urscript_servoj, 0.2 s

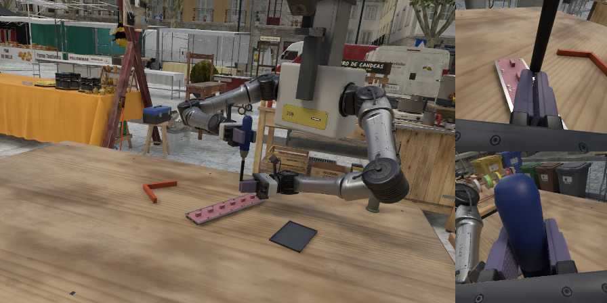R joints 64 36 -80 115 -137 3 26, 484 46 266, 26 96 2, 97 -26 0, 31. L joints 58 35 -108 118 -48 -69 -72, 471 42 92, 90 -43 -1, -43 -90 0, 3. Torso joints 288. Base. Camera 1240 689 501, -69 -66 -28, -71 70 9
servoj([1.1202, 0.6289, -1.3886, 2.0014, -2.3869, 0.0522, 0.4513]) # right
rq_move(170) # right
servoj([1.0182, 0.6062, -1.8899, 2.0518, -0.8404, -1.2051, -1.2559]) # left
rq_move(247) # left
set_torso([0.288])
set_base([0.000, 0.000, 0.0000])

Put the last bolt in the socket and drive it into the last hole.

servoj([1.1177, 0.6287, -1.3841, 2.0039, -2.3863, 0.0623, 0.4509]) # right
rq_move(255) # right
servoj([1.0182, 0.6056, -1.8886, 2.0516, -0.8433, -1.2058, -1.2557]) # left
rq_move(240) # left
set_base([0.000, 0.000, -0.0003])
